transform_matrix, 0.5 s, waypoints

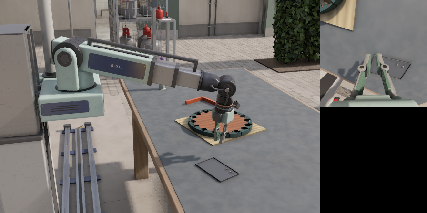R 600 -176 85, -3 8 -100, 57 -82 -8, 13. Base. Camera 83 -1375 728, 21 91 -37, 97 -22 -1
matrix: 0.820 0.572 -0.030 0.600 0.572 -0.816 0.079 -0.176 0.021 -0.082 -0.996 0.085; gripper: 0.013
base: 0.000 0.000 0.000

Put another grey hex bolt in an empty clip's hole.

matrix: 0.973 0.232 -0.002 0.585 0.232 -0.973 0.001 -0.284 -0.002 -0.001 -1.000 0.041
